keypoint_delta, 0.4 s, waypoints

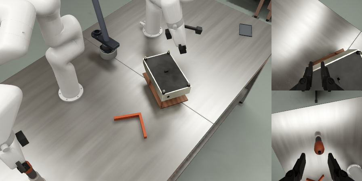R -381 819 351, 1 100 0, -63 0 78, 55. L 230 864 948, 34 94 -3, -7 0 -100, 20. Camera 1065, 0 79 62, 100 0 0

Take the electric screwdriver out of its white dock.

R500500500500500500500500500 L683476560419515505419515505
